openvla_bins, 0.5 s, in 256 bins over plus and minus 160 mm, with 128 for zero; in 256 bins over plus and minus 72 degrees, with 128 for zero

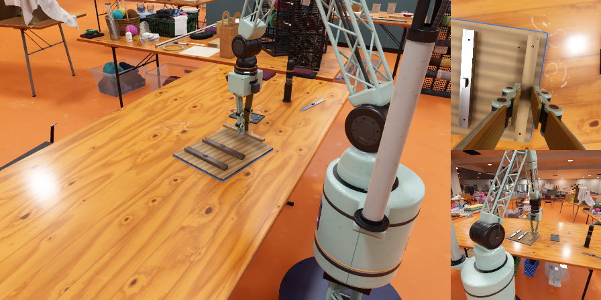R 75 -92 1492, -1 86 51, 66 -37 65, 20. Base. Camera 728, 1 -87 -50

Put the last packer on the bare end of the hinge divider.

125 132 126 128 128 128 0 128 128 128
